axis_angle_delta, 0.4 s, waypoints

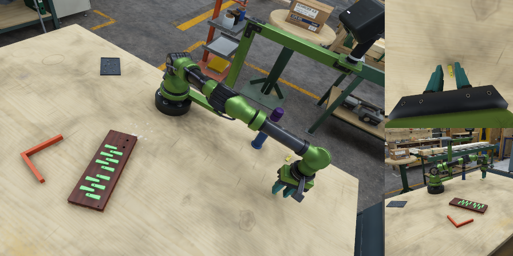R 143 567 804, 0 0 -100, 30 -95 0, 30. Camera 654 378 1460, -62 -24 -74, -53 83 18

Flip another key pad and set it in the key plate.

position: 0.0 0.1 -3.2; gripper: 2.6
